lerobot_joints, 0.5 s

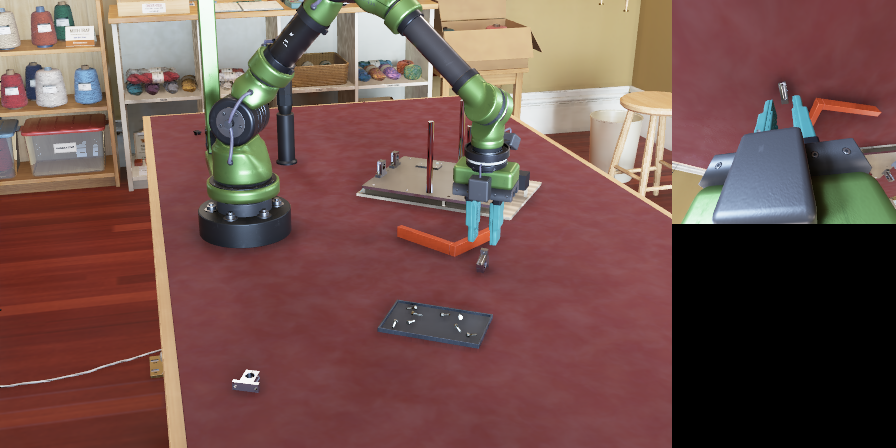R joints 29 35 -15 96 1 62 58, 358 -272 66, 5 8 -100, -80 60 1, 25. Camera -162 -1522 617, 20 91 -37, 98 -22 -1
{"j1.pos": 28.5, "j2.pos": 34.5, "j3.pos": -15.1, "j4.pos": 95.7, "j5.pos": 1.0, "j6.pos": 61.6, "j7.pos": 58.4, "grip.pos": 27}

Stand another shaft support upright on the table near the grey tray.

{"j1.pos": 56.1, "j2.pos": 45.3, "j3.pos": -2.7, "j4.pos": 88.7, "j5.pos": 19.4, "j6.pos": 83.2, "j7.pos": 20.6, "grip.pos": 27}
